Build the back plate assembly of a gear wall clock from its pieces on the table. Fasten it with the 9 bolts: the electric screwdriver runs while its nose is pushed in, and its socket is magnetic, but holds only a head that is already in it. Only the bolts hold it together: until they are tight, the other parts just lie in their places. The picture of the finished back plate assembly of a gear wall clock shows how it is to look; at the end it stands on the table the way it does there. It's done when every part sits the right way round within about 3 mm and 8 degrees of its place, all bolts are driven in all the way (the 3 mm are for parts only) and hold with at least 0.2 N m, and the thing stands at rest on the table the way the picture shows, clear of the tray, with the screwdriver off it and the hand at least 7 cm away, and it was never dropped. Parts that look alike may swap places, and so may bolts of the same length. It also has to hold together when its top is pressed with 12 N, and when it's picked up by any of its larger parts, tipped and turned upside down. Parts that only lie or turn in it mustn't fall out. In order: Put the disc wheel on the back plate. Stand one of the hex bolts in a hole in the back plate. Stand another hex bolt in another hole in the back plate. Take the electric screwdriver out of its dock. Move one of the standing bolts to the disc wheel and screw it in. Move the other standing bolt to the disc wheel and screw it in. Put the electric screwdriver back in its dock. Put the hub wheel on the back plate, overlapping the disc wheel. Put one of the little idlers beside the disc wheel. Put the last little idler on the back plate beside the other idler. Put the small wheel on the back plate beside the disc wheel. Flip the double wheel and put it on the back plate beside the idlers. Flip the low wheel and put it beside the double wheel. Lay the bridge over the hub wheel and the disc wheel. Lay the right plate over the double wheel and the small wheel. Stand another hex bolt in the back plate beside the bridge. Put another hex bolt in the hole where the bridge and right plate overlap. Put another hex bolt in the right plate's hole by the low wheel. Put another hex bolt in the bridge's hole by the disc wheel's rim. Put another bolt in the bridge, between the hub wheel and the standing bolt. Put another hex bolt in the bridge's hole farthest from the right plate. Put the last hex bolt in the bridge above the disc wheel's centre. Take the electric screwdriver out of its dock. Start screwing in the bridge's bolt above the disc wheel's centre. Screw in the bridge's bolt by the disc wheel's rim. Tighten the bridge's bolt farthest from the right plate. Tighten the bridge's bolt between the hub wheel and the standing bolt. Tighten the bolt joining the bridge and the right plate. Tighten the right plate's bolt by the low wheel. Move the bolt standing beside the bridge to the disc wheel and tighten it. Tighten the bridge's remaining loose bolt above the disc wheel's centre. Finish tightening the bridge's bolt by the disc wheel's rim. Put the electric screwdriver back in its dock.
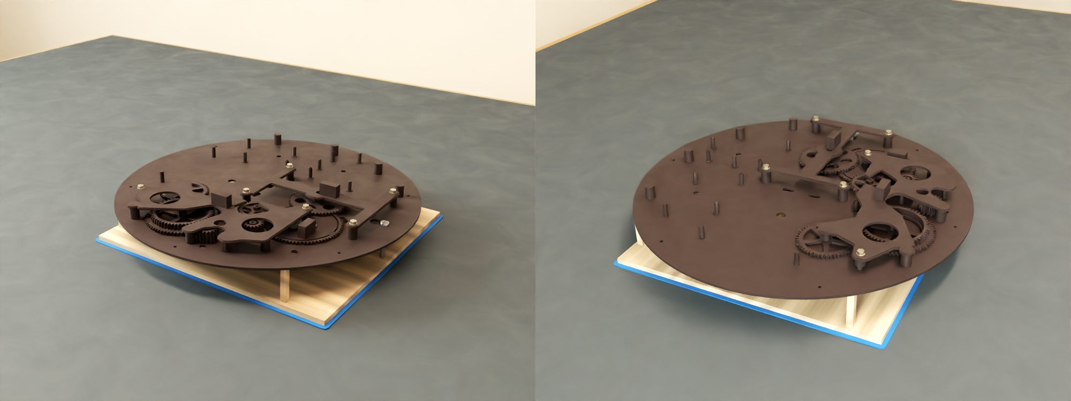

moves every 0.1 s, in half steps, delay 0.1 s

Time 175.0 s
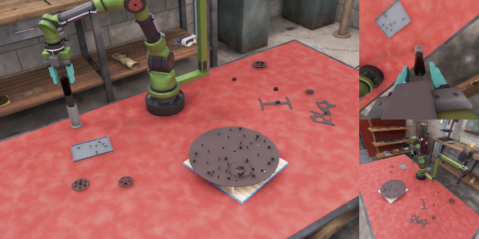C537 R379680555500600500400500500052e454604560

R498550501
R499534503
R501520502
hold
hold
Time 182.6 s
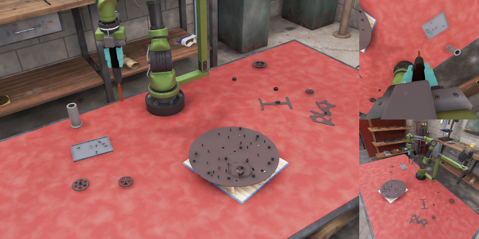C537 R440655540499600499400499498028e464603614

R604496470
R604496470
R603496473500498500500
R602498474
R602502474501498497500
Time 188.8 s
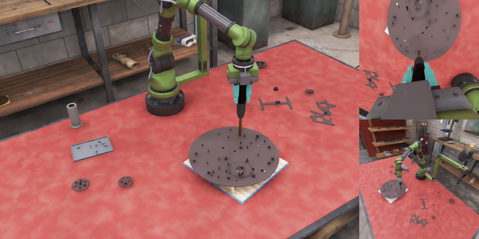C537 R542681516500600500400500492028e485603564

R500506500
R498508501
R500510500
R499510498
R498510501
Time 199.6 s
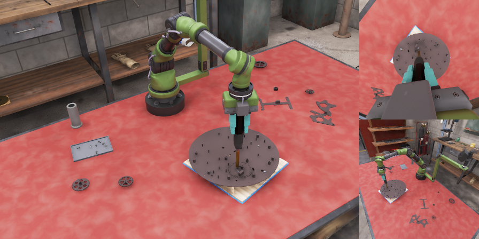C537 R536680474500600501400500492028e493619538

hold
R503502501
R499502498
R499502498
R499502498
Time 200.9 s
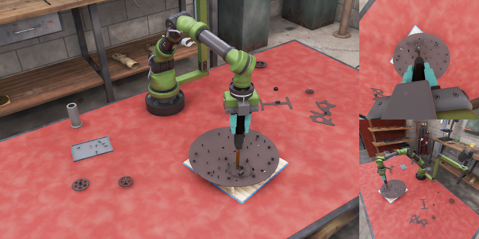C537 R536680475499600500400499492028e493619539

hold
hold
hold
hold
hold
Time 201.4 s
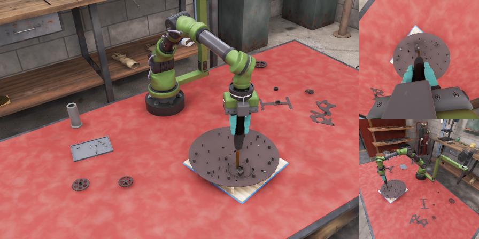C537 R536681475500600501400500492028e493619538

hold
hold
hold
hold
hold
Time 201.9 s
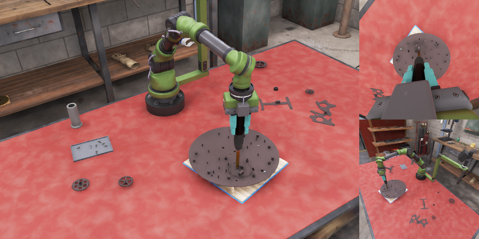C537 R536681475500600501400500492028e493619538

hold
hold
R500508500
hold
R500508500
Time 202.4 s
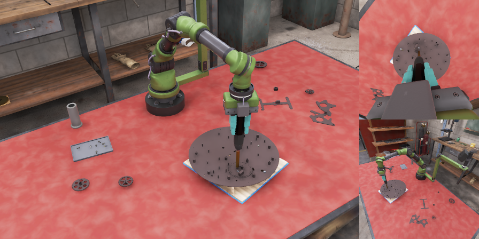C537 R536681475500600500400500492028e493619538

hold
R500508500
R500510500
hold
hold
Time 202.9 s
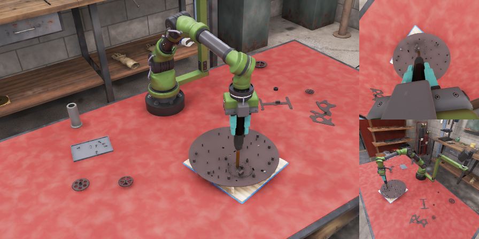C537 R536681475500600500400500492028e493619539

R500510500
hold
hold
hold
hold
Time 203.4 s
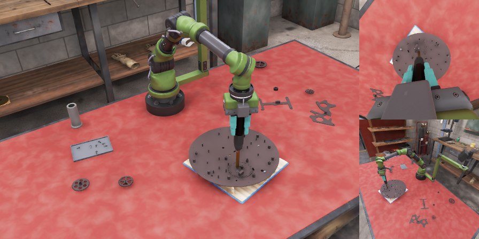C537 R536682475500600500400500492028e493619539

hold
hold
hold
hold
hold
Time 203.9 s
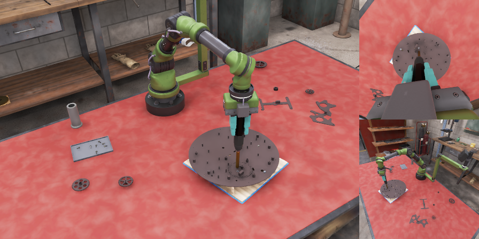C537 R536682475500600500400500492028e493619539

hold
hold
hold
hold
hold
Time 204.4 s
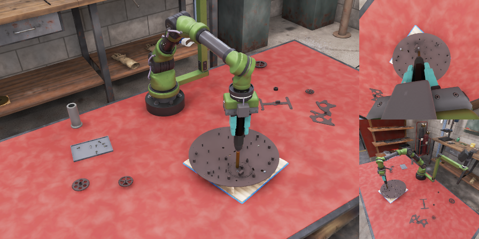C537 R536682475500600500400500492028e493619539

hold
hold
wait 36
R500502500
R497494499
R498478501
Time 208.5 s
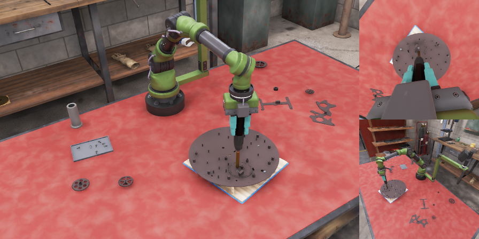C537 R536681475500600500400500492028e493619539

R501462502
R507452512
R518462524
R533474541
R544488555499500498500e502482525
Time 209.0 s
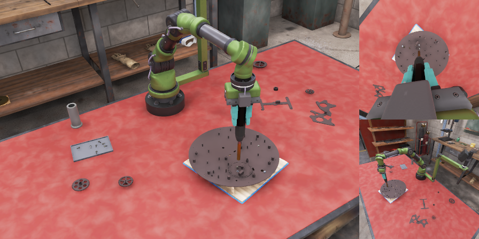C537 R539672479500600500400500492028e494617542

R552494569
R557496575
R555498569
R546498554
R533500538
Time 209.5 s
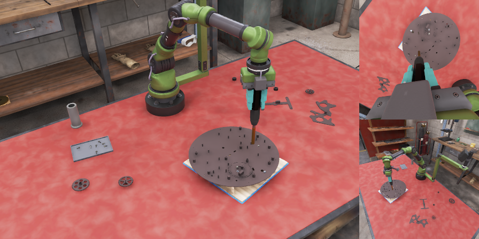C537 R554672498500600500400500493028e496613550

R522500524
R512500511
hold
hold
hold
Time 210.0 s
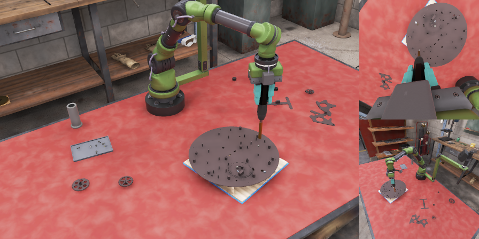C537 R557672501500600500400500492028e497613551

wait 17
R500502500
R498512501
R499522503
R499530503
R498534504
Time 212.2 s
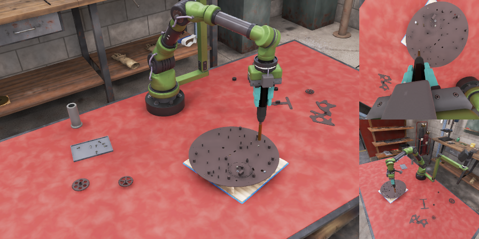C537 R557676501500600500400500492028e497612551

R499522503
R500510500
hold
hold
hold
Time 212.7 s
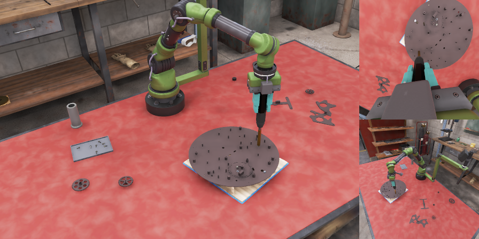C537 R557680502500600500400500492028e497613550

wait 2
R500500500
R498504501
R498508501
R500506500
R500508500
R500510500
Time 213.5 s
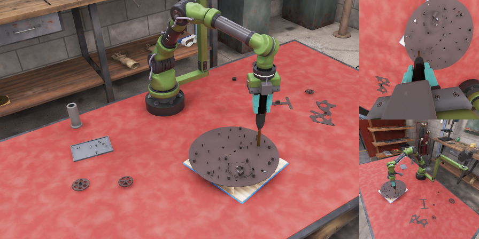C537 R557681502500600500400500492028e497613550

R500510500
R501512502
hold
hold
hold
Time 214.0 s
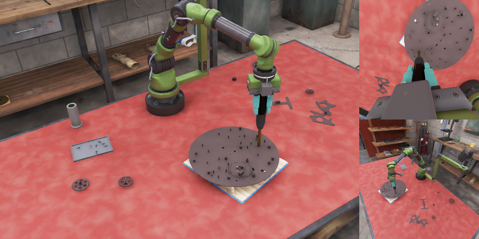C537 R557682502501600500400501492028e497613550

hold
hold
hold
hold
hold
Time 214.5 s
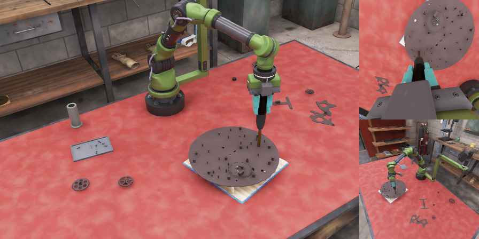C537 R557682502501600500400501492028e497613550

hold
hold
hold
hold
hold
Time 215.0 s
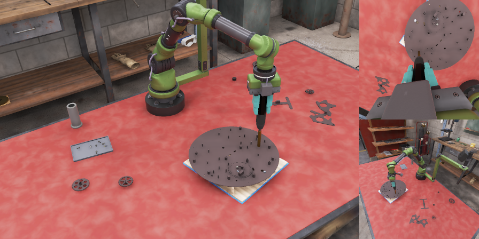C537 R557682502501600500400501492028e497613550

hold
hold
hold
hold
R498506501
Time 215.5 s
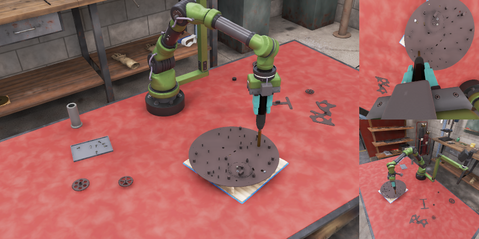C537 R557682502501600500400501492028e497613550

R498500501
R497488499
R496470498
R496450493
R487442482
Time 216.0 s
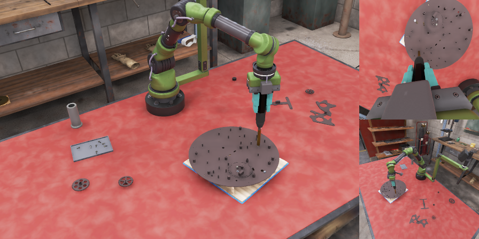C537 R556678501501600500400501493028e497612551

R477444467
R460454447
R448470431
R445488419
R446504418
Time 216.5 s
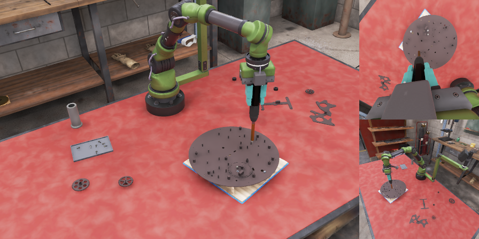C537 R546666488500600500400500492028e495615545

R451518425
R462530439
R473538458
R484540475
R493530488
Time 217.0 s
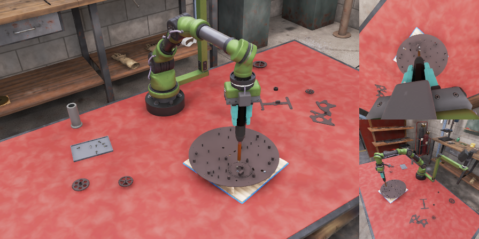C537 R535675471500600500400500492028e493621537

R500518496
hold
R500500500
hold
hold
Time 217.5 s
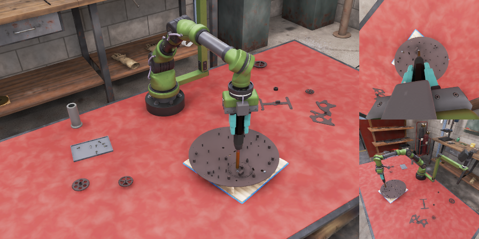C537 R535677471500600500400500492028e493622536

hold
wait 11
R500500500497500499500
R503502501
hold
hold
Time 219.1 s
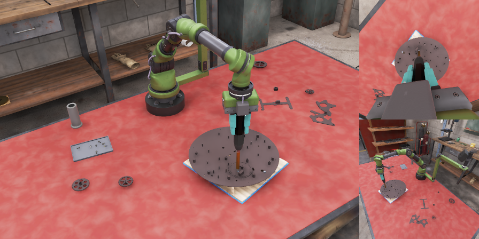C537 R536678471501600499400500492028e493621537

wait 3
R500500500
R500504500
R500508500
R498506501
R498504501
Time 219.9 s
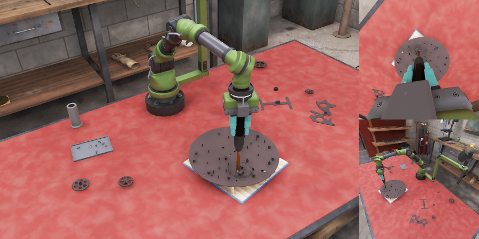C537 R536679471501600499400500492028e493621537

hold
R500500500
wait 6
R497496499
hold
R497498499
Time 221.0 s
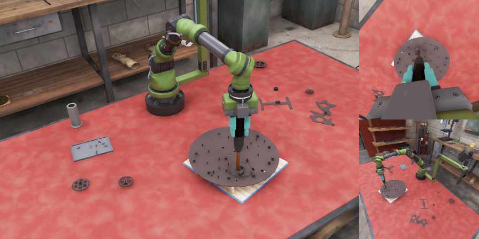C537 R535679471501600499400501492028e493621537

R497502499
hold
hold
hold
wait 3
R504500500
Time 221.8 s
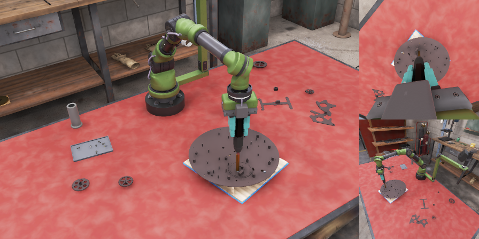C537 R535680471501600499400501492028e492621537

R510500501
R510500501
hold
R500500500
R497500499
